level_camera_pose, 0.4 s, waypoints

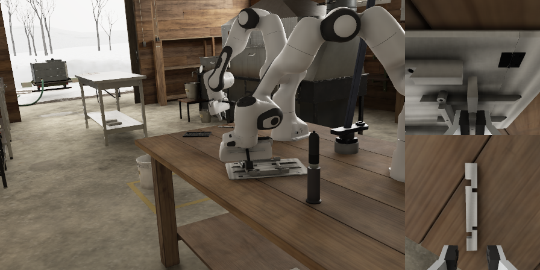R 89 463 2270, 22 97 -13, -48 -1 -88, 31. L 138 492 1451, -2 95 31, -100 0 -3, 6. Camera 523, -2 24 97, 100 6 0
R522616818522597487452499412031 L535623613498595531400500497006

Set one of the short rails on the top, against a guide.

L535625613500595531400501496000
